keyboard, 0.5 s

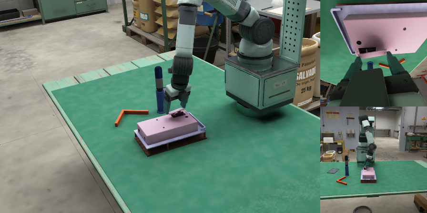R 5 727 1374, -18 94 28, -85 -1 -52, 75. Camera 854, -4 46 89, 100 8 0

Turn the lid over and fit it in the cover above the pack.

> d10 r2 w13 i13 e7 j7 x4
